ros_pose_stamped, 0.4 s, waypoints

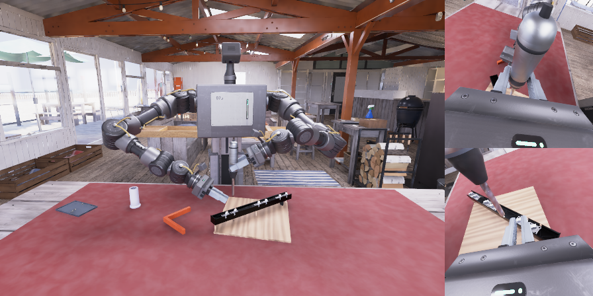R 486 -82 106, 30 84 -46, 94 -34 0, 11. L 467 -46 231, -8 -88 -47, -100 9 1, 35. Base. Camera 1359 -188 527, -96 11 -24, 11 99 0
right_pose: {position: {x: 0.4862, y: -0.0816, z: 0.1057}, orientation: {x: -0.699, y: -0.490, z: -0.425, w: 0.302}}
right_gripper: {position: 0.0107}
left_pose: {position: {x: 0.4666, y: -0.0459, z: 0.2309}, orientation: {x: 0.580, y: -0.632, z: 0.345, w: 0.381}}
left_gripper: {position: 0.0354}
base: {forward: 0.0000, left: 0.0000, turn_left: 0.000}

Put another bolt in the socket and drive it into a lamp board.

right_pose: {position: {x: 0.5091, y: -0.0506, z: 0.0837}, orientation: {x: -0.703, y: -0.493, z: -0.419, w: 0.296}}
left_pose: {position: {x: 0.4819, y: -0.0342, z: 0.2178}, orientation: {x: 0.580, y: -0.632, z: 0.346, w: 0.379}}
left_gripper: {position: 0.0005}
base: {forward: 0.0001, left: 0.0001, turn_left: 0.000}
